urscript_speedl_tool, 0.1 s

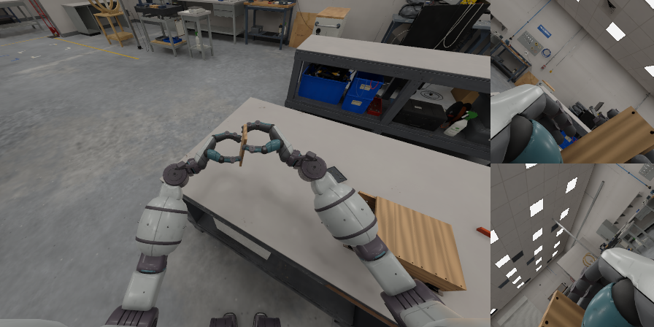R 7 396 453, -100 -1 -1, 0 -26 97, 56, tips 22 19 153, 30 95 155, 6 96 155. L -34 465 469, 99 10 6, 3 26 -96, 71, tips 21 -12 153, 30 -104 155, 6 -104 154. Base. Head 0 50. Camera 705, 0 77 64, 100 0 0

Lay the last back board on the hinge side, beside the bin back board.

speedl(in_tool([0.000, 0.000, 0.000, 0.00, 0.00, 0.00]), a=5) # right
rq_move(166) # right
set_thumb([0.000, 0.000, 0.000]) # right
set_index([0.000, 0.000, 0.000]) # right
set_middle([0.000, 0.000, 0.000]) # right
speedl(in_tool([0.002, -0.002, 0.032, 0.00, 0.00, 0.00]), a=5) # left
rq_move(102) # left
set_thumb([0.000, 0.000, 0.000]) # left
set_index([0.000, 0.000, 0.000]) # left
set_middle([0.000, 0.000, 0.000]) # left
set_base([0.000, 0.000, 0.00])
set_head([0.00, 0.00])
